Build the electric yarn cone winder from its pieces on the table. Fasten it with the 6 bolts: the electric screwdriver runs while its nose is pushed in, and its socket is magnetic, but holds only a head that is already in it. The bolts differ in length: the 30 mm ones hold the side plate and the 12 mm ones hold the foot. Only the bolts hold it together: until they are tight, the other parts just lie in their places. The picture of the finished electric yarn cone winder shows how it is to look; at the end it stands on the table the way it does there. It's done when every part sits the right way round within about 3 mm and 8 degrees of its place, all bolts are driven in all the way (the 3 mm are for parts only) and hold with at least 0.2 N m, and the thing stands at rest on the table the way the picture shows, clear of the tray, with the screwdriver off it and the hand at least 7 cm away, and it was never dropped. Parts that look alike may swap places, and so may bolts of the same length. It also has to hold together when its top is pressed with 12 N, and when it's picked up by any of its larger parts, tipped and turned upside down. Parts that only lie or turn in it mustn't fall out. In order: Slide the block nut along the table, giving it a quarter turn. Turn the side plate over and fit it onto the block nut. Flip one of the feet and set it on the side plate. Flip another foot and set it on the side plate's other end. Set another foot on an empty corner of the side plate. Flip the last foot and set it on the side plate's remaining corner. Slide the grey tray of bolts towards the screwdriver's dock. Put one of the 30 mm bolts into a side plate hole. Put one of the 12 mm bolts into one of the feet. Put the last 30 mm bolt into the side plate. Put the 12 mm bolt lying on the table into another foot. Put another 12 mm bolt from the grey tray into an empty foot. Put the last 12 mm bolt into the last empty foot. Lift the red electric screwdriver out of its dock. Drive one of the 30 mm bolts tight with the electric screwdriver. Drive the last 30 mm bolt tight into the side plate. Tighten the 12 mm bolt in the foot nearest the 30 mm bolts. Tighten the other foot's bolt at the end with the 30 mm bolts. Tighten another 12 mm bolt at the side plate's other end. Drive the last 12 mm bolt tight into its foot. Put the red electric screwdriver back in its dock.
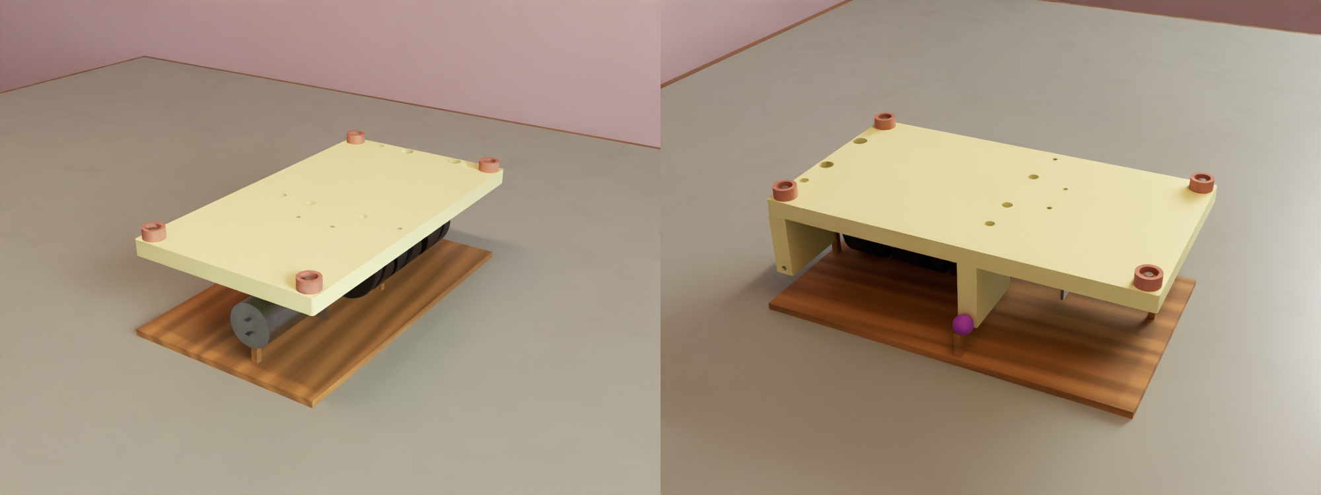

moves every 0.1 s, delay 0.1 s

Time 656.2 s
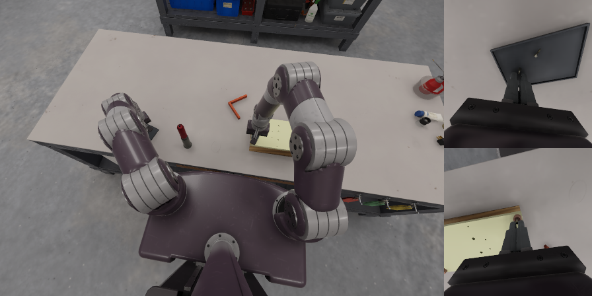C566 R542706351500600499401501516005e546584326 L391734382490599513421500438008e421624335

L500501499
hold
hold
hold
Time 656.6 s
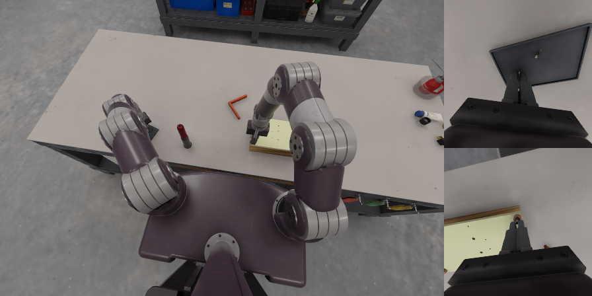C566 R542706351500600499401501516005e545584326 L391735382490599513421500438008e421625335

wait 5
L501499499500500500492
hold
hold
hold
hold
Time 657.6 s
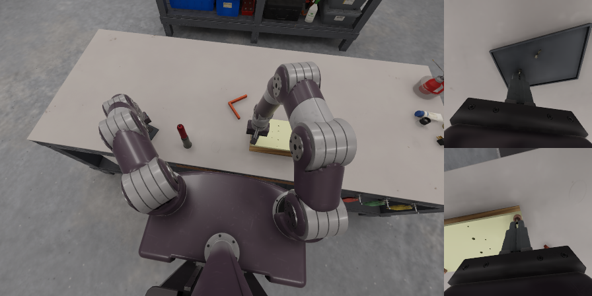C566 R542706351500600499401501516005e545584326 L391735382490599513421500438002e421625335

hold
hold
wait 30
R500501499502500501500
R500503499503500502500
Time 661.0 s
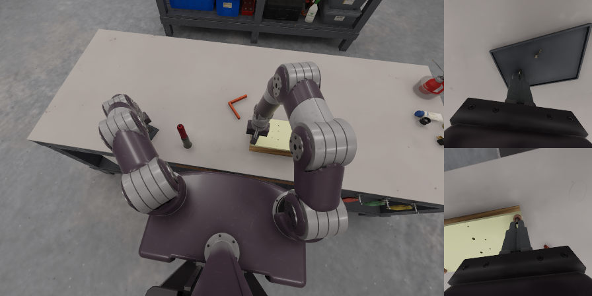C566 R542706351500600499401501516005e545584326 L391735382490599513421500438002e421625335

R500503499503500502500
R500502499
R501501499
hold
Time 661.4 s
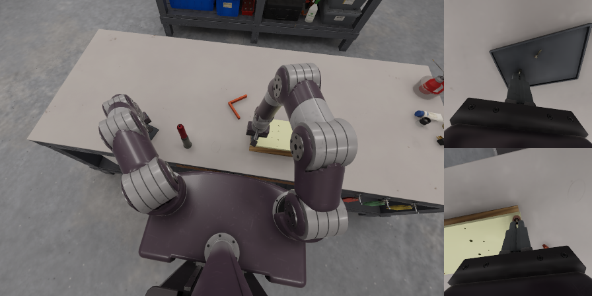C566 R542708351498600502401498516005e546585326 L391735382490599513421500438002e421625335

R501500499
R500501499
R500501499
R500502499
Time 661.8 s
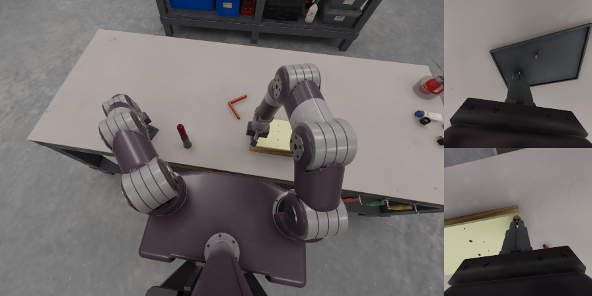C566 R542708351498600502401498516005e546585326 L391735382490599513421500438002e421625335

hold
R501503499
R501502499
R501502499
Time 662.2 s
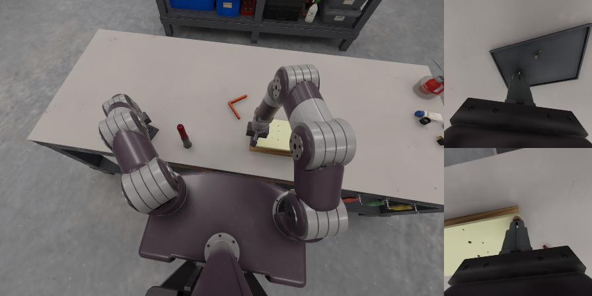C566 R542709351498600502401498516005e546586326 L391735381490599512421500438002e421625335

hold
R501501499
hold
hold
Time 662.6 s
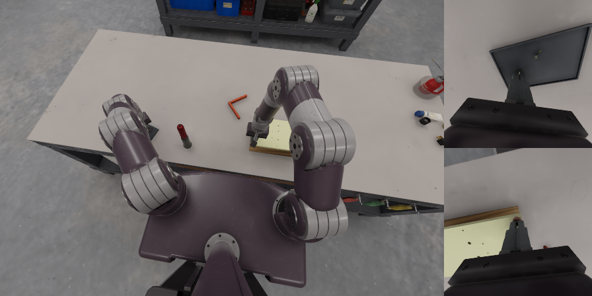C566 R542710351498600502401498516005e546586326 L391735382490599513421500438002e421625335

hold
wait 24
R501500500
R502500500
R501500500
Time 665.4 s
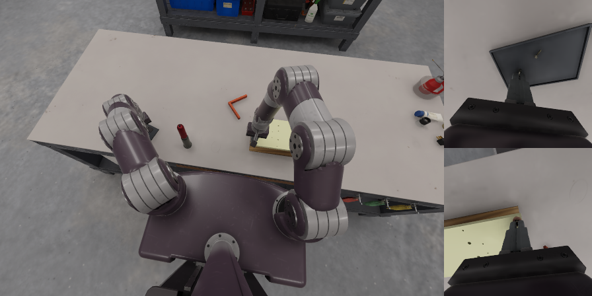C566 R542710351498600502401498516005e546586327 L391735382490599513421500438002e421625335

R500500500
R500500499
R500500498
R501500499
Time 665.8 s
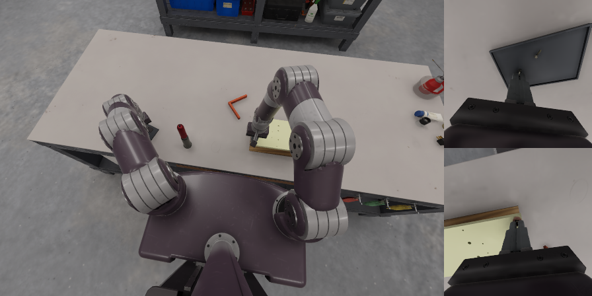C566 R542710351498600502401498516005e546586327 L391735382490599513421500438002e421625335

R501500500
hold
R501500499
hold
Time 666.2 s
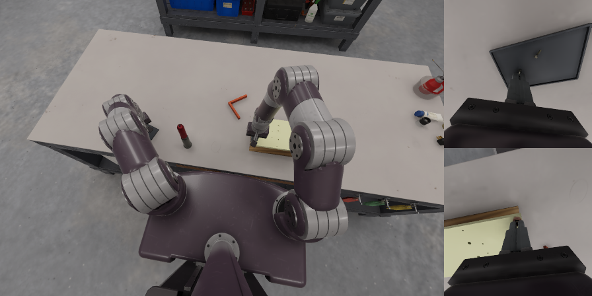C566 R542710351498600502401498516005e546587327 L391735382490599513421500438002e421625335

hold
hold
hold
hold
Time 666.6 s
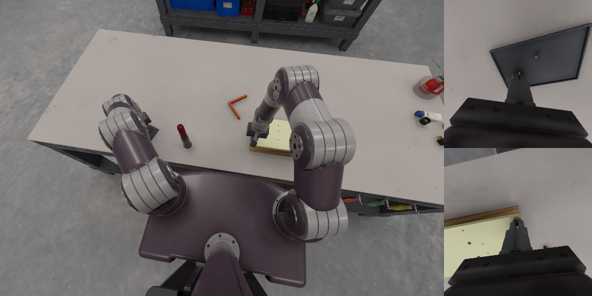C566 R542710351498600502401498516005e546586327 L391735382490599512421500438002e421625335

hold
hold
hold
hold
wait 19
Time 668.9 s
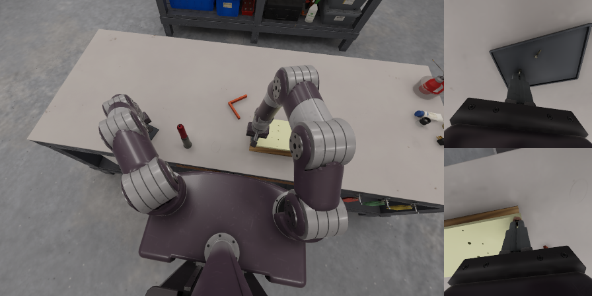C566 R542710351498600502401498516005e546586327 L391735382490599513421500438002e421625335

hold
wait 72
R500500499501500500522
hold
hold
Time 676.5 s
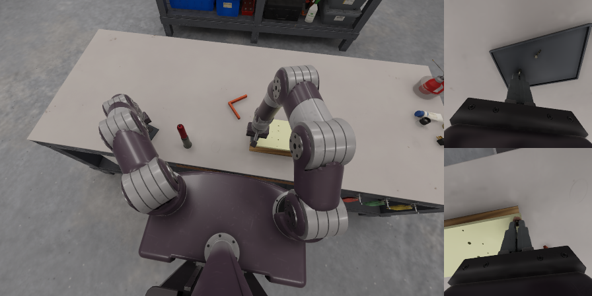C566 R542710351498600503401498516027e546586326 L391735382490599513421500438002e421625335

hold
L501497499
L501492499
L501485499
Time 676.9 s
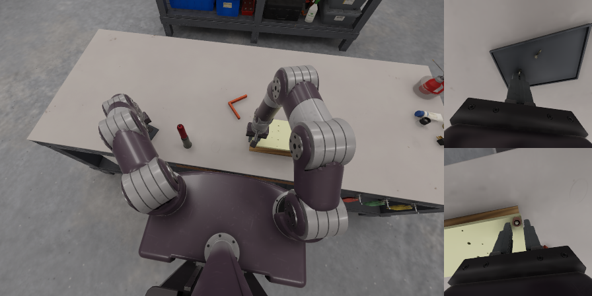C566 R542710351498600503401498516027e546586326 L391733381490599513421500438002e421623335

L505472498500499499500
L512460497500498498500
L523452496499496496500
L532448493498495493500
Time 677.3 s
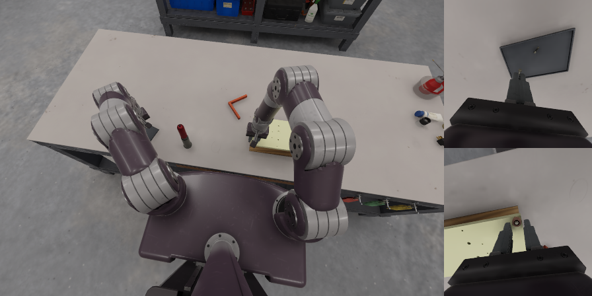C566 R542710351498600503401498516027e546586326 L395721381491599513423502437002e421612336

L537443492497494492500
L538439491497493491500
L539438491497493491500
L539440492497494491500
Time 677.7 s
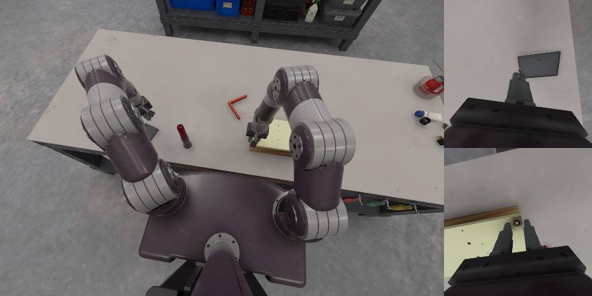C566 R542710351498600503401498516027e546586326 L409697378500599510429507429002e427588334

L540447492497494492500
L541455491496494492500
L540465491496493491500
L540473491496493491500
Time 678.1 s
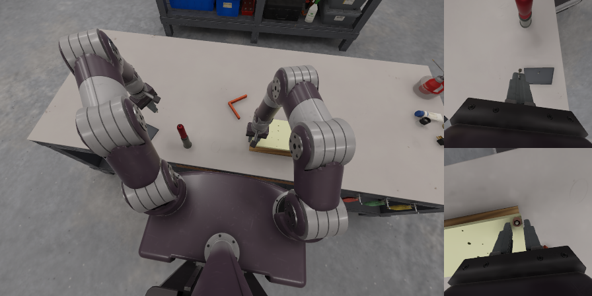C566 R542710351498600503401498516027e546587326 L425677375509599507437511423002e436568329

L539482491496494492500
L539487491496494492500
L540491491497494492500
L540493491497493492500
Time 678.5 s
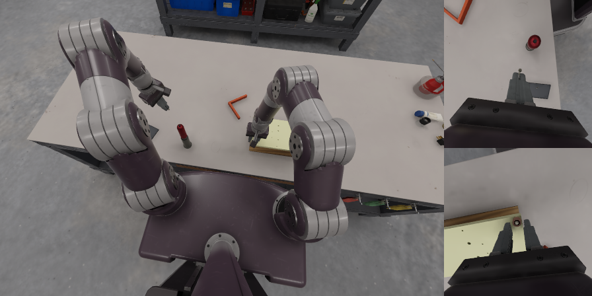C566 R542710351498600503401498516027e546587326 L441670372520598503446514417002e443561326

R501500499 L540494491496493492500
R501499499 L540495492496494492500
R501494499 L540496492496494493500
R500487499500500501503 L539499492495494493500
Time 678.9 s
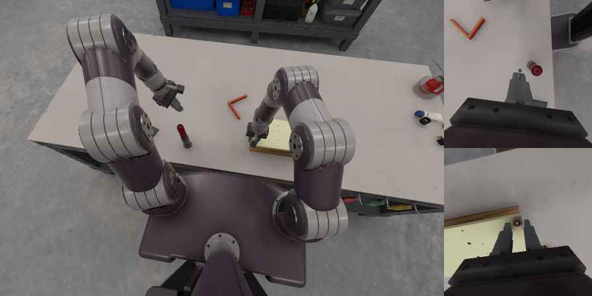C566 R542709351498600503401498516027e546586326 L459668368530595500457514411002e450559325

R496481500500500504500 L539504491495494492500
R491478502500500508490 L539510491496494492500
R482481505501500515500 L539518491496493493500
R474484508502499522494 L540527492495493493500
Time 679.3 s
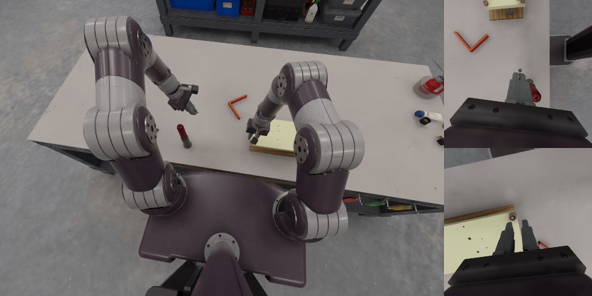C566 R537701353486599504402486516020e548580322 L475672365539592497466511406002e456562327

R469485511503499526500 L540537492495494493500
R468485512503499527497 L539544493495494493500
R470490511503500524500 L539550492496494493500
R473497509503500519500 L539552490496494493500
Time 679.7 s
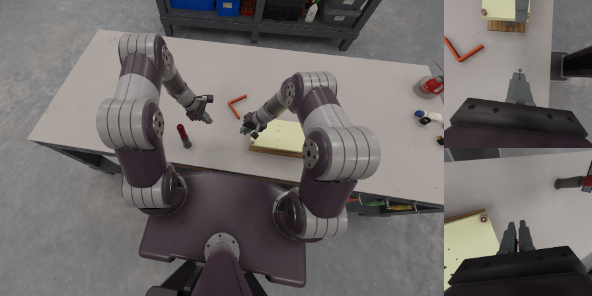C566 R525696357456589507412455514011e552583319 L489687362547588493474506404002e460572334

R476507506502500512500 L538549490495494493500
R480514503501500507500 L536542492495494494500
R485516501 L529531494497495495500
R490513500 L519519495498497496500
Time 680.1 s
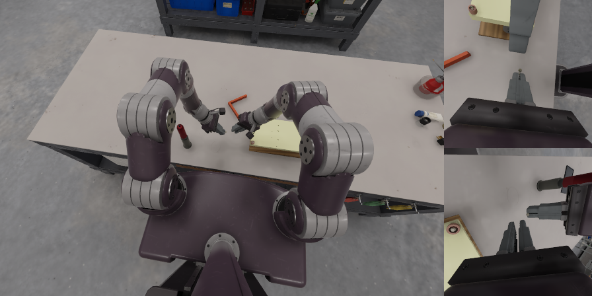C566 R516700360443581509420442513011e551591319 L505707359554583490482500402002e468592339

R495507499 L509509497
L503503498500499499500
L501500499
hold
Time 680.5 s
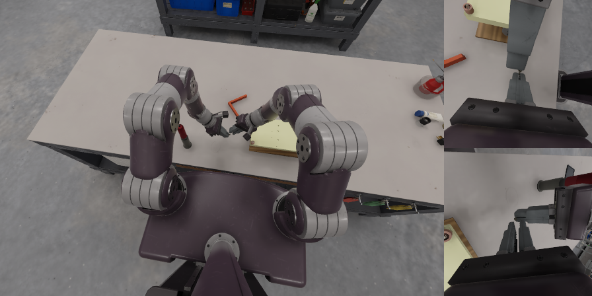C566 R514702360442581509420442513011e550595320 L508711358557582490484499401002e471598340

hold
hold
R500499499 L500499499
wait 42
R499502499
R498506500
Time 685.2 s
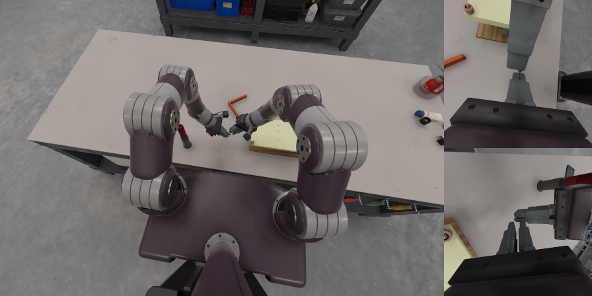C566 R514702360442581509420442513011e550595320 L508711358557582490484499401002e471598340

R498508500
R498507499
R498505499
R497503499
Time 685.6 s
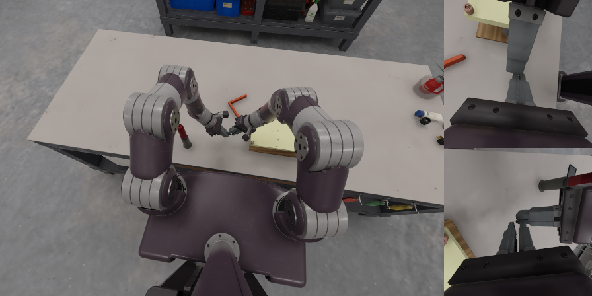C566 R513706360442581509420442513011e549598321 L508711358557582490484499401002e471598340

R498501500
hold
hold
R500499499500500500489
hold
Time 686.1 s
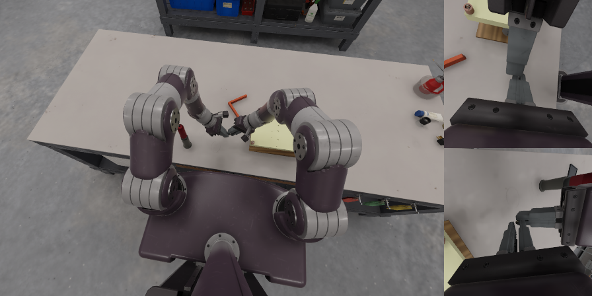C566 R512707360442581509420442513011e549599321 L508711358557582490484499401002e471598340

hold
hold
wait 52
L500499499500500500515
L500499499500500500508
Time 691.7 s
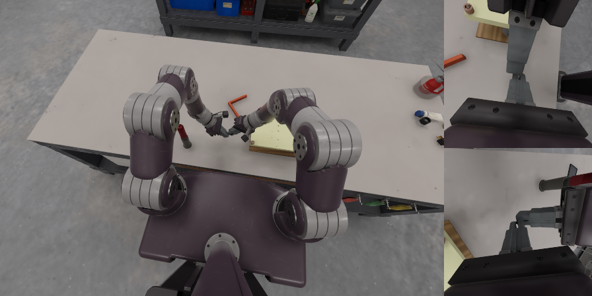C566 R512707360442581509420442513005e549599321 L508711358557582490484499401002e471598340

hold
hold
R502497499 L497496499500499501500
R506492498 L491488499498496502500
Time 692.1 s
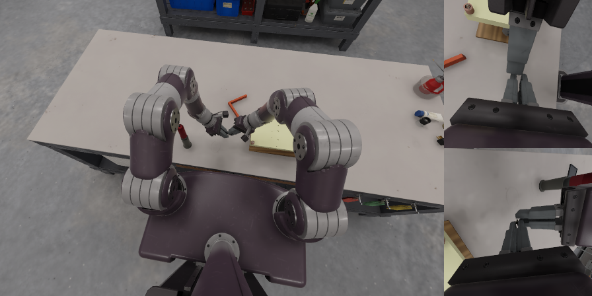C566 R512707360442581509420442513005e549599321 L508711358557582490484499401009e471598340

R514486498 L482477499494492503500
R523482498500500498500 L472464500491488505500
R532485501499500496500 L465453501489486507500
R541492504499500493500 L462445501488485508500
